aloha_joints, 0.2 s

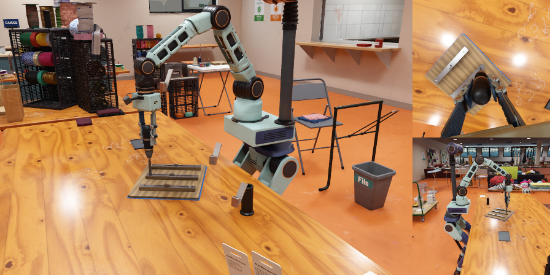R joints -18 27 -11 97 6 55 -25, 528 84 176, 1 -1 -100, 50 -87 1, 35. Torso joints 305. Base. Camera 881 1400 620, -39 -86 -31, -91 42 -2
[-0.317, 0.478, -0.192, 1.696, 0.098, 0.966, -0.431, 0.25, 0.305, 0.000, 0.000, 0.000]

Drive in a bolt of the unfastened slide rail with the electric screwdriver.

[-0.316, 0.472, -0.191, 1.695, 0.098, 0.977, -0.431, 0.18, 0.304, 0.000, 0.000, 0.000]
